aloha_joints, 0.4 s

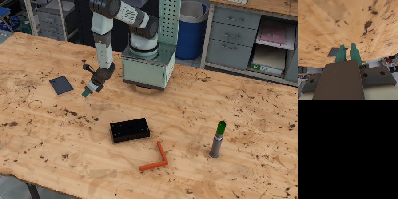R joints 15 47 -2 137 -112 35 11, 295 -249 94, 0 -57 -82, 100 -7 5, 16. Camera 1398 423 1161, -72 -21 -66, -30 95 3
[0.269, 0.816, -0.033, 2.388, -1.961, 0.608, 0.197, 0.17]

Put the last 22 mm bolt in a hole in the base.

[0.616, 0.789, -0.083, 2.308, -2.241, 0.338, 0.168, 0.17]
